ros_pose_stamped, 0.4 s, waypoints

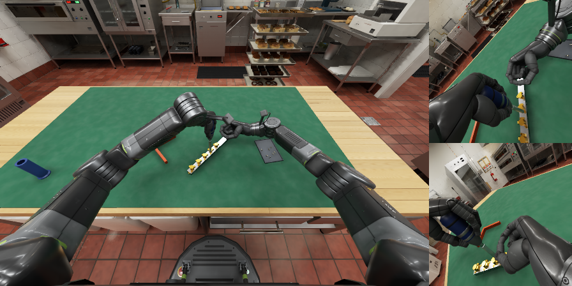R 552 -31 118, -48 82 -31, 86 51 0, 0, tips 18 43 107, 19 51 108, 7 44 67, -10 41 60, -21 40 55. L 524 20 166, 3 -1 -100, -96 26 -3, 21, tips 22 -29 124, 24 -66 125, 6 -64 125, -10 -44 56, -21 -42 51. Base. Head 0 46. Camera 106 -1 591, 65 0 -76, 0 -100 0
right_pose: {position: {x: 0.5517, y: -0.0313, z: 0.1178}, orientation: {x: -0.404, y: -0.703, z: -0.290, w: 0.509}}
right_gripper: {position: 0.0000}
right_thumb: {thumb_x: 0.0180, thumb_y: 0.0427, thumb_z: 0.1072}
right_index: {index_x: 0.0192, index_y: 0.0512, index_z: 0.1082}
right_middle: {middle_x: 0.0067, middle_y: 0.0435, middle_z: 0.0671}
right_ring: {ring_x: -0.0097, ring_y: 0.0414, ring_z: 0.0602}
right_little: {little_x: -0.0209, little_y: 0.0399, little_z: 0.0546}
left_pose: {position: {x: 0.5241, y: 0.0204, z: 0.1664}, orientation: {x: -0.608, y: 0.794, z: -0.011, w: 0.008}}
left_gripper: {position: 0.0211}
left_thumb: {thumb_x: 0.0219, thumb_y: -0.0290, thumb_z: 0.1241}
left_index: {index_x: 0.0242, index_y: -0.0658, index_z: 0.1254}
left_middle: {middle_x: 0.0057, middle_y: -0.0644, middle_z: 0.1248}
left_ring: {ring_x: -0.0099, ring_y: -0.0436, ring_z: 0.0556}
left_little: {little_x: -0.0213, little_y: -0.0416, little_z: 0.0511}
base: {forward: 0.0000, left: 0.0000, turn_left: 0.000}
head: {pan: 0.000, tilt: 0.797}

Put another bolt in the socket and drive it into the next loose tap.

right_pose: {position: {x: 0.5518, y: -0.0314, z: 0.1177}, orientation: {x: -0.404, y: -0.703, z: -0.290, w: 0.509}}
right_thumb: {thumb_x: 0.0190, thumb_y: 0.0523, thumb_z: 0.1007}
right_index: {index_x: 0.0214, index_y: 0.0428, index_z: 0.1027}
right_middle: {middle_x: 0.0066, middle_y: 0.0436, middle_z: 0.0669}
right_ring: {ring_x: -0.0098, ring_y: 0.0412, ring_z: 0.0594}
right_little: {little_x: -0.0207, little_y: 0.0399, little_z: 0.0548}
left_pose: {position: {x: 0.5261, y: 0.0200, z: 0.1653}, orientation: {x: -0.608, y: 0.794, z: -0.011, w: 0.009}}
left_gripper: {position: 0.0063}
left_thumb: {thumb_x: 0.0189, thumb_y: -0.0610, thumb_z: 0.1101}
left_index: {index_x: 0.0212, index_y: -0.0498, index_z: 0.1194}
left_middle: {middle_x: 0.0057, middle_y: -0.0484, middle_z: 0.1178}
left_ring: {ring_x: -0.0099, ring_y: -0.0436, ring_z: 0.0555}
left_little: {little_x: -0.0212, little_y: -0.0416, little_z: 0.0511}
